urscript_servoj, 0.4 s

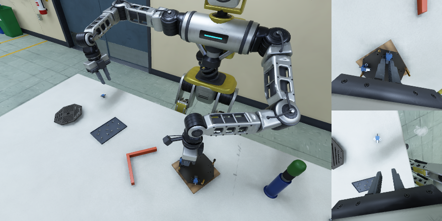R joints 65 96 -77 104 -77 82 107, 303 -458 153, -9 21 -97, -97 19 13, 27. L joints 61 22 -75 83 -117 89 -15, 470 81 52, 0 0 -100, -96 -29 0, 11. Torso joints 413. Base. Camera 842 157 658, -66 -32 -68, -47 88 4
servoj([1.1383, 1.6764, -1.3439, 1.8099, -1.3517, 1.4327, 1.8722]) # right
rq_move(192) # right
servoj([1.0623, 0.3785, -1.3124, 1.4406, -2.0415, 1.5610, -0.2703]) # left
rq_move(230) # left
set_torso([0.413])
set_base([0.000, 0.000, 0.0000])

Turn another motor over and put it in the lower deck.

servoj([1.1591, 1.7942, -1.4446, 1.8191, -1.5378, 1.2858, 1.7930]) # right
servoj([1.0626, 0.3748, -1.3140, 1.4340, -2.0420, 1.5603, -0.2724]) # left
rq_move(255) # left
set_base([0.000, 0.000, 0.0004])
